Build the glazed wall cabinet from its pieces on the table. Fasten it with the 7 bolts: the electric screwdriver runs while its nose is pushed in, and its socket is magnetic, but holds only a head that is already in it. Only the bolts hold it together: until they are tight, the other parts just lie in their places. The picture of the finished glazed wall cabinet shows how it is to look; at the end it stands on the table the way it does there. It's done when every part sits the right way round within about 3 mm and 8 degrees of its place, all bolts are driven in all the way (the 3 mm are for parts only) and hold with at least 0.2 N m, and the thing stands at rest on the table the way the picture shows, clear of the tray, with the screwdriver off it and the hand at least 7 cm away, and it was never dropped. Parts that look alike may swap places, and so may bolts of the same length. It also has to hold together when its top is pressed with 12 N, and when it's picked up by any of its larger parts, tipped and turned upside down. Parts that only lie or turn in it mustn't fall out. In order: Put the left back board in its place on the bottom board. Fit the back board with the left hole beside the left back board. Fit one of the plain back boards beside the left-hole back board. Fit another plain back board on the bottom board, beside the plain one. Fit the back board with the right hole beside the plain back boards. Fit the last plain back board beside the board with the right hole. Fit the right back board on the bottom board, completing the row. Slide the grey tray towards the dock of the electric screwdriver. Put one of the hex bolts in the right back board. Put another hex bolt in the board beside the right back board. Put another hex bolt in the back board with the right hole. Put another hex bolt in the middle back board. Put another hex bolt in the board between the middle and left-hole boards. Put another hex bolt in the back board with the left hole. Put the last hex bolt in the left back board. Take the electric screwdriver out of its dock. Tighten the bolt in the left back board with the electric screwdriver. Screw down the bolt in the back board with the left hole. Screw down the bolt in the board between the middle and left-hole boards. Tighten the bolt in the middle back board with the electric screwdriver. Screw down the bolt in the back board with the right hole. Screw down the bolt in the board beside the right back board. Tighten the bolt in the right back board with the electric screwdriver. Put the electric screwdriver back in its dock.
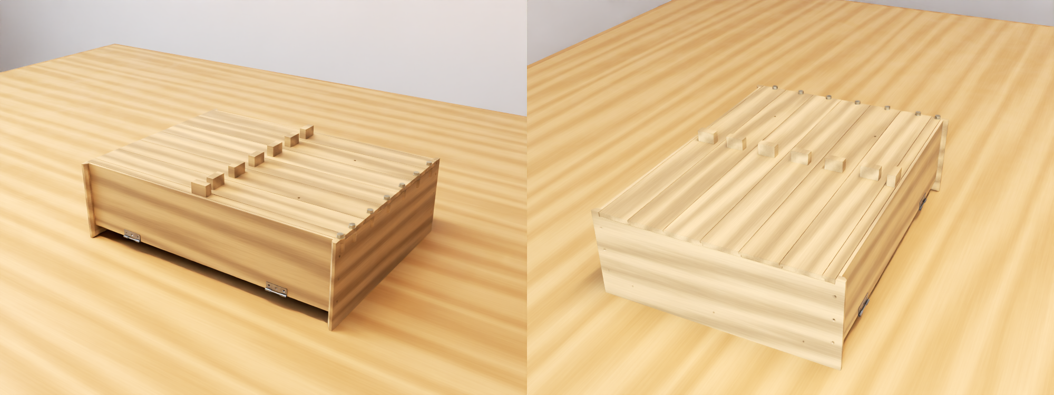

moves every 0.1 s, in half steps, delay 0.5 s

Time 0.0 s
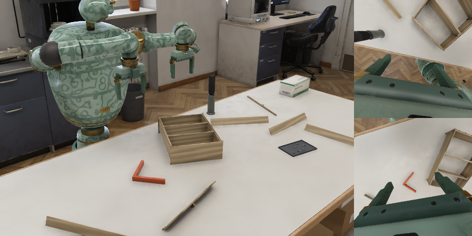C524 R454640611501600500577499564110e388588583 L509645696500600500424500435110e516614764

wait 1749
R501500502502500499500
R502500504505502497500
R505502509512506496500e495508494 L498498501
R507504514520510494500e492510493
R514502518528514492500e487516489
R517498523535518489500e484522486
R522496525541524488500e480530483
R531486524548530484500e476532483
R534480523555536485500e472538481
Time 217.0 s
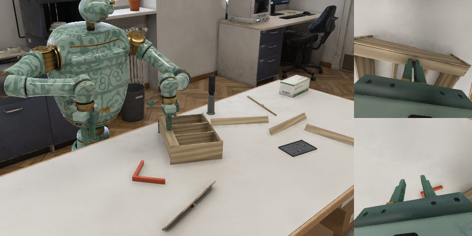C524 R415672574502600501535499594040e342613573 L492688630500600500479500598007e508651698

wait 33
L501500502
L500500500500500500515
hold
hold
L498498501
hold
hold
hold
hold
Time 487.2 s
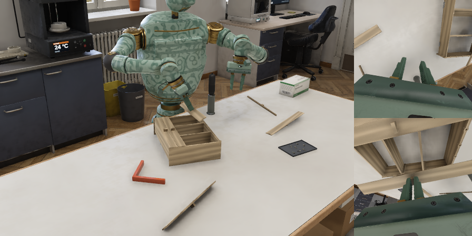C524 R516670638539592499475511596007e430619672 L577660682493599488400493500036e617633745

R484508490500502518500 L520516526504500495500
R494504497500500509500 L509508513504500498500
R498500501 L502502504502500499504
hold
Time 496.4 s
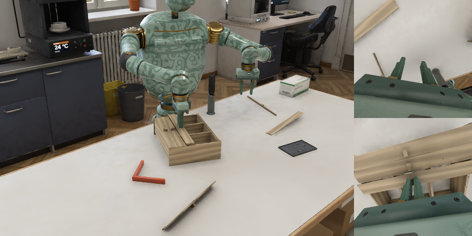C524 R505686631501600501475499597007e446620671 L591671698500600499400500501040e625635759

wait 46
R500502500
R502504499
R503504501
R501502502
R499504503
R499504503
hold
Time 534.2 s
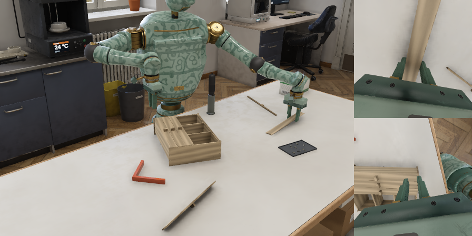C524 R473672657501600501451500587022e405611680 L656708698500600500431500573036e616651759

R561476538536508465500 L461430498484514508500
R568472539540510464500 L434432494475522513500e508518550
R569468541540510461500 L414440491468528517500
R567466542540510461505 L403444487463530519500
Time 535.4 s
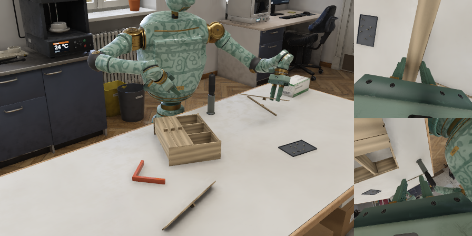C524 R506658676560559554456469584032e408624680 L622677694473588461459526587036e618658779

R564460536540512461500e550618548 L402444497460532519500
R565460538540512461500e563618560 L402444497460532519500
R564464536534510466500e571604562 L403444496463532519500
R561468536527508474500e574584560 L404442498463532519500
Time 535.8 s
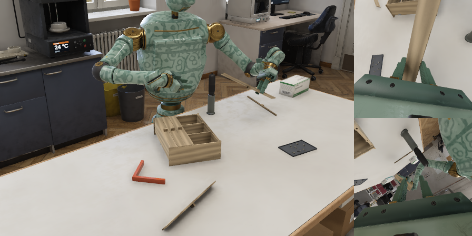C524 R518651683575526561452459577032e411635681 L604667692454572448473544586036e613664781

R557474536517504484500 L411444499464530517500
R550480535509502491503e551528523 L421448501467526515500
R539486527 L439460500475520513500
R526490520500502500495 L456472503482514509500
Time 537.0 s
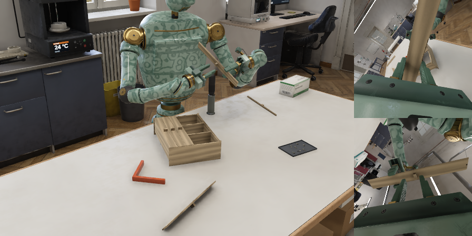C524 R546637699580472553441451564034e439671699 L561642692415522453491583555036e591678769

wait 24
R500500500500500500489
R505496504
R511490512
R518486518
R521486518498500501500
R520490517
R516492514
R510494511
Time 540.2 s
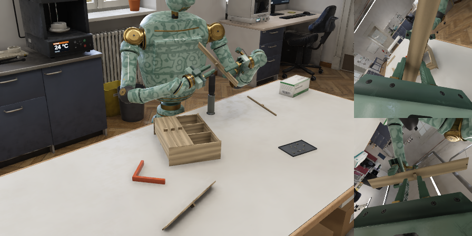C524 R547636699580472553441451564023e440671699 L561642692415523453491583556036e591678769

hold
hold
R500500500500500500477
hold
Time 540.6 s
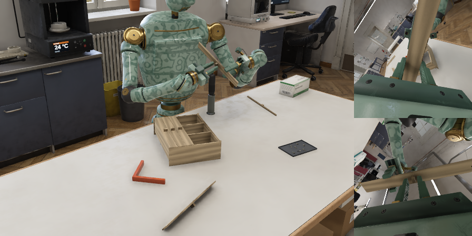C524 R551634703580473553441451564023e443671698 L561642692415523453491583556036e591678769

hold
hold
hold
hold
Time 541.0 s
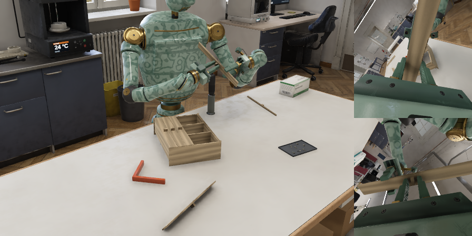C524 R552633703580473553441451564023e443671698 L561642692415522453491583556036e591678769

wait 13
L500500500498500501522
hold
hold
hold
hold
hold
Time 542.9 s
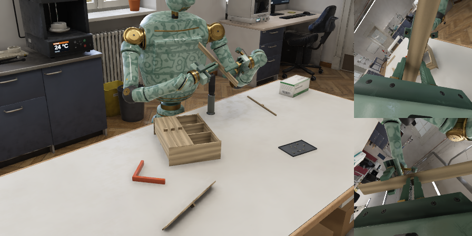C524 R552633703580473553441451564007e443671698 L561642692415522453491583556036e591678769

L502498504
L510496506
L520494512
L533492519
L542490525e528488519
L552486531
R496502497499500503500 L552488529501500497503
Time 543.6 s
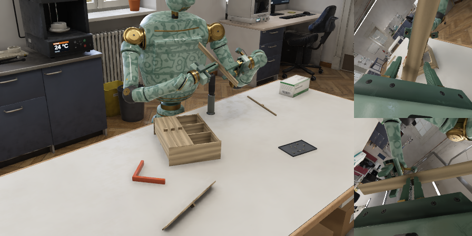C524 R552633703581473553441451564007e443671698 L561642692415522453491583555058e591678769

R492510484492498511500 L532502517504500491500
R485522467482498521500 L513516504510502484497
R475534448472496533500 L508526498515502476500
R467542433467496540500 L512532496517500468495e536470495
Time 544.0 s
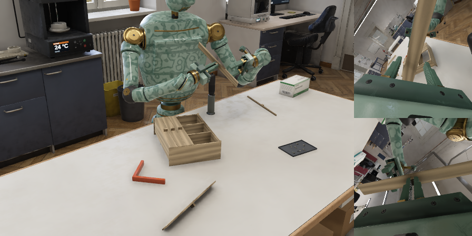C524 R552633703580473553441451564007e443671698 L568640695415522452491583555058e596676772

R461552426461496547500 L515540499521500462505
R457556421459494551500 L515544499523500458497
R455554418457494552500 L517544498524500456500
R454552416457496552500 L520544499524500456500
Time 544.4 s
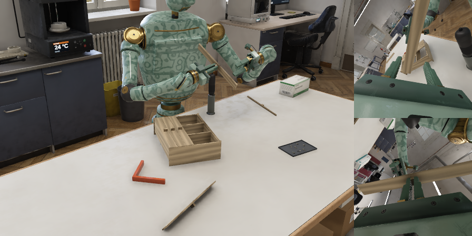C524 R550637699582487555446451568007e439663691 L575641699417531454498581559058e605671776

R451552415457496552500 L522544500524500456500e530456480
R448552414459494551500 L523542501524502456495
R447550412459494551500 L523540501524502456500
R448548410456496550500 L523538501522500457500
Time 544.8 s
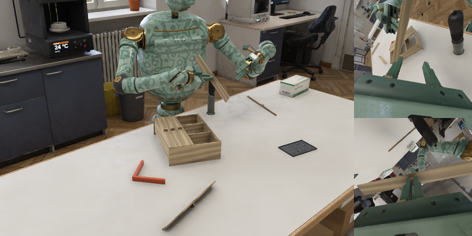C524 R543647685578525557458454578007e435650681 L578649698427556460516570569050e612665775

R448548410456494550500 L525538500522500457500
R447546412457494552500 L523534501522500457496
R451542415460496548500 L521530501520500460500
R457536423463496542500 L519524501516502467500
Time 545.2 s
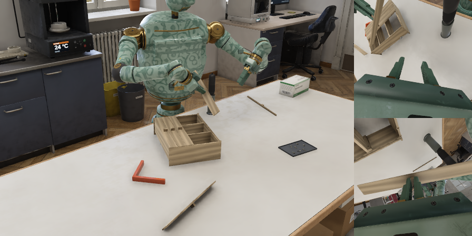C524 R532658666559567546470466589007e436633674 L582659698450583474537548580045e619655771

R469528442470496534500 L513518502512502476500
R480518461479496525500 L509512500510500484500
R493508483
R499504498 L500500500501500497503
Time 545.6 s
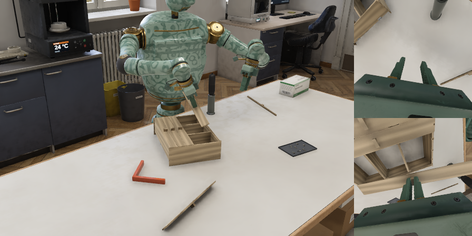C524 R521669647527594522475484596007e444623672 L587667698479597489548520586041e622645764

R502502504500500500500 L499498503
L499498503500500500496
hold
hold
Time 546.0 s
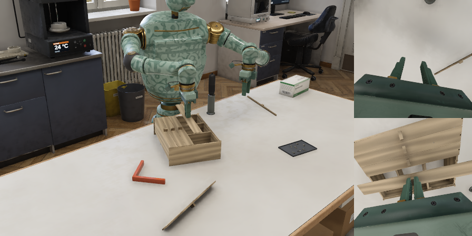C524 R513675633502600502475499597007e451620672 L590672698499600500551501586041e622641759

hold
hold
hold
hold
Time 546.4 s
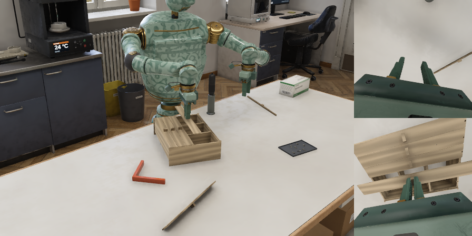C524 R513675632500600501475499597007e452620672 L591672698500600500551500586042e622640759

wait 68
R500502500
R500518500
R501534502
R502542499
R502538499
R500526500
R499514503
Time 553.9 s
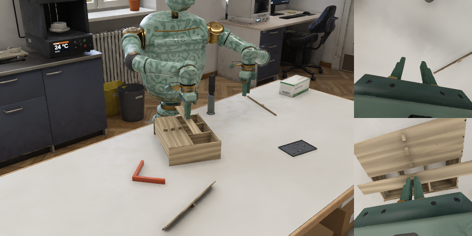C524 R513676632501600501475499597007e453621672 L591672698500600500551500586040e622640759

R499506503
R500502500
R500500500
hold
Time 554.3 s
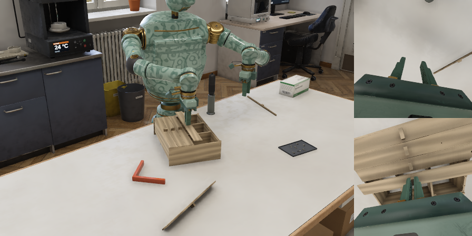C524 R514684632500600501475499597007e454625673 L591672698500600500551500586040e622640759

hold
hold
hold
hold
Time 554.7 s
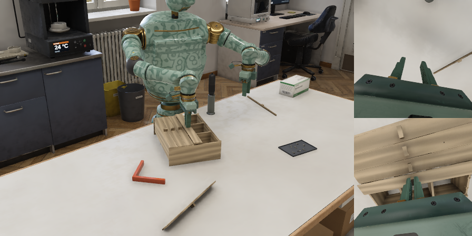C524 R514686632500600501475499597007e454626673 L591672698500600500551500586040e622640759

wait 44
R499500503
R502502504
R501504502499500503500
R498504501
R498504501
hold
R498502501
hold
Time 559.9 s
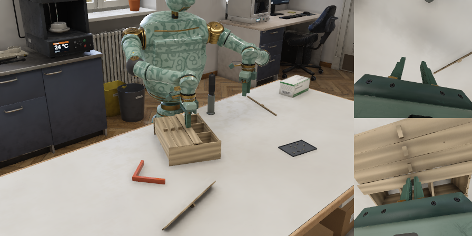C524 R514687633500600501475499597007e454626673 L591672698500600500551500586040e622640759

R496500500
hold
R498500501
hold
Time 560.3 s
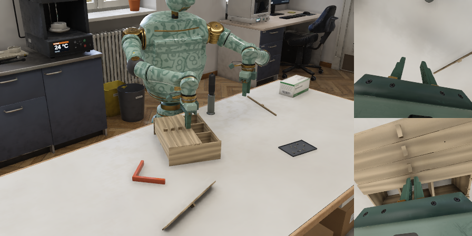C524 R514688633499600501475499597007e454627673 L591672698500600500551500586040e622640759

hold
hold
hold
hold
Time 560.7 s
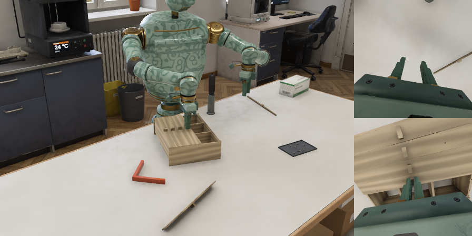C524 R513688633499600501475499597007e454627673 L591672698500600500551500586040e622640759

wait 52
R501498502500500500515
hold
hold
hold
hold
hold
hold
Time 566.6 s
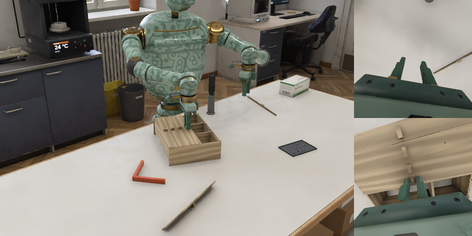C524 R513688633499600501475499597022e454627673 L591672698500600500551500586040e622640759

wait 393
R498488501 L500496500
R498474501 L500494500
R491456500 L498492501500498500500
R478442500501500502505 L499490503
R448446500500504504500 L501488502
R420460499499506507500e430468491 L501488502500498500500
R400472498498506510500 L498486501e507482501
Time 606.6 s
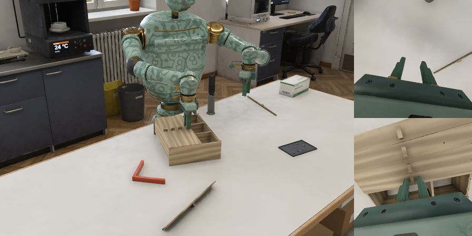C524 R513685633499600501475499597022e453626673 L591671698500600500551500586040e622640758

R395478498501506511500 L498482501500496500500
R394478499501508511500 L500480500
R394480501501508511505 L501482502500496500500
R394480499499508512500 L501480502
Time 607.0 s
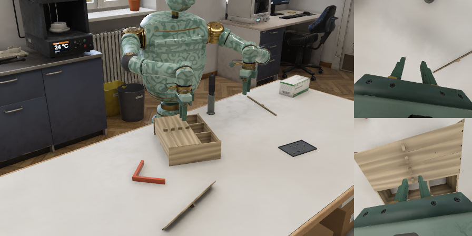C524 R506676633497600500477499597027e448621672 L591670698499600500550500587040e623638758

R394480497500508513500 L498478501500496500500
R395478494502506512500 L498478501500496500500
R396476496501506511500 L500474500500496500500e508472498
R395476498499508512500 L500474500500496500500
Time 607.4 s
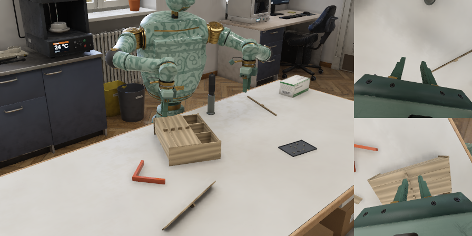C524 R481670632490599500482499598032e426615672 L591666698500600500547500588040e624634758

R397476497499508512506 L501472502500496500500
R396478496499508512500 L501472502500496500500
R397478497499506512504 L500472500500496500500
R397478497499506512500 L500474500500496500500e504468498
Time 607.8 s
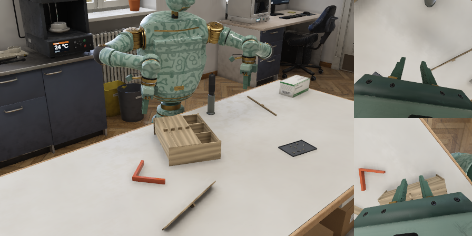C524 R462667631483598500487497599032e416612675 L591662698500600500545500589040e625631757

R399478496499508512500 L500474500500496500500
R399478496499508512500 L498474501500496500500
R398478495499508512504 L498476501500496500500
R396478496499506512500 L501478502500496500500
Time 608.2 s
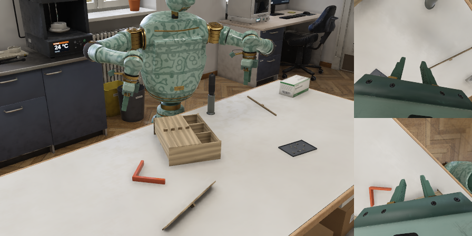C524 R440662630475597501492497600038e404610681 L591656698500600500542500591040e626625757

R397476497498506510500 L501480502500496500500e504476503
R397476497498508510500 L500482500
R397476497499508512504 L498484501500498500500
R399478496499506512500 L498486501
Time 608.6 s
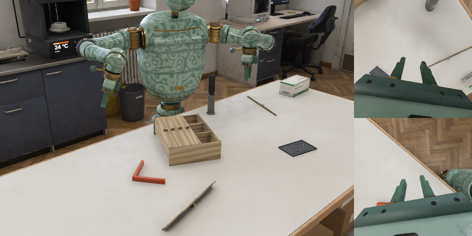C524 R418657630467595502498497600038e394608687 L591651698500600500540500592040e627619756

R402478497499506512500 L500484500500498500500
R404480498499506512500 L501486502500496500500
R410480497498506510500 L501488502
R427482498497506508500 L500490500
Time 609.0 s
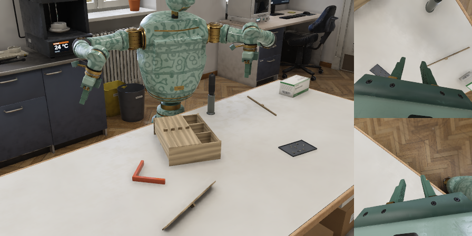C524 R396652629461592503503498600044e388608693 L591647698500600500537500593040e627615756

R446486496499504507505 L500492500
R470492498 L500494500
R488498499499500503497
hold
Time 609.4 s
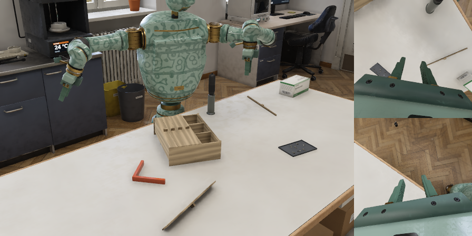C524 R375648628454589505508498600044e385608696 L591644698500600500535500594040e627612756

hold
hold
hold
hold
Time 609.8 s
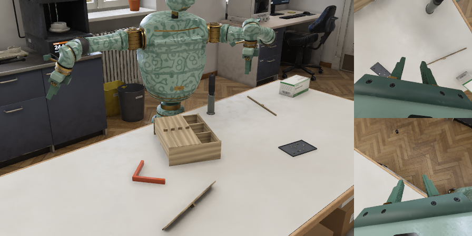C524 R365646628452587506511499599048e385608696 L591642698500600500535500594040e627611756

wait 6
Le502492504
R500506500 L501506502
R502520499e499526498 L501520502e506502503
R502534499e497548495 L500534500
R499546498e495562496 L501546497501498502500e512528496
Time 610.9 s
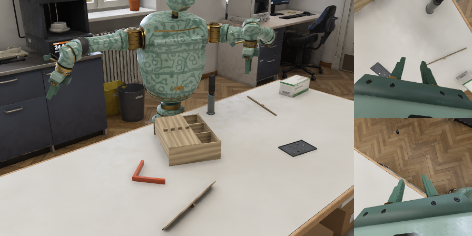C524 R365646628451587506511499599046e384608696 L591642698500600500535500594040e627611756

R499554498e495568496 L501554497
R500560500e495574494 L500560500500500500500e513546495
R499564503e493576495 L499564503e516554492
R498566501503500501500e491576496 L501566502e518558491
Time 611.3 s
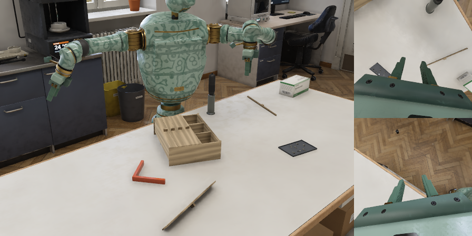C524 R365650628451587506511499599046e384613696 L591647698500600500535500594040e628612756

R500564500e488572495 L500562500e519558490
R501556502500500500500e487566496 L500556500e519552488
R499546503e486556498 L499546503e519542490
R497534504e486542498 L500534504e518532491
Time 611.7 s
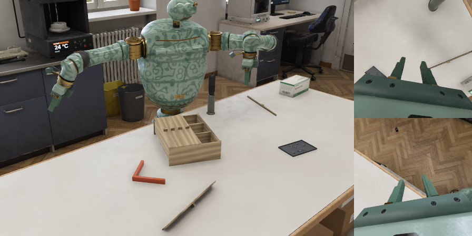C524 R365662627451587506511500599046e383625695 L591658697500600501535499594040e630619755

R499520503e488528499 L499520503e514518493
R499506503499500498500 L499506503498500501500
hold
hold
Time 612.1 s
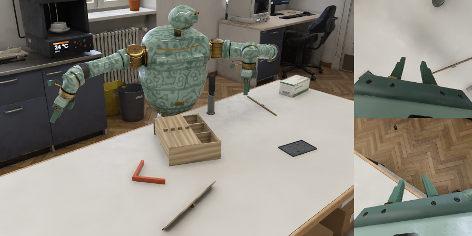C524 R365675627451587506510499599046e383640695 L591671697500600501535500594040e632631754

L499502503
hold
hold
hold
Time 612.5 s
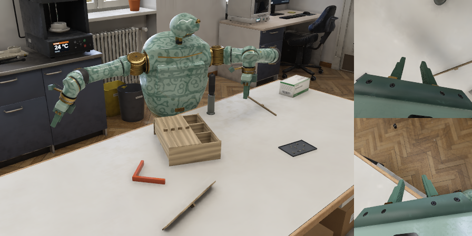C524 R365678627451587505510500599046e381646695 L591675697499600500535500594040e635636754

hold
hold
B500499502
B499496508
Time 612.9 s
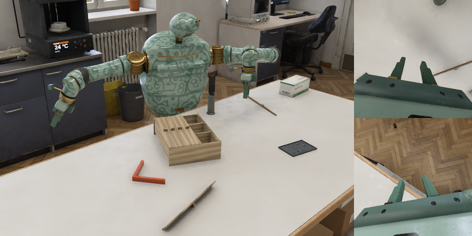C524 R365678628451587506510499599046e381646695 L591675698499600500535500594040e635635754

B498491516
B498485526
B497480535
R500500500 B497475544
B496471552
B496467560
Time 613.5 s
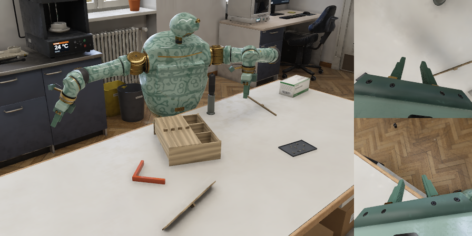C524 R366678625451587505509499600046e381646692 L591675699499600500533500594040e633636757

B495463566
B495460571
B495458576
B495456579
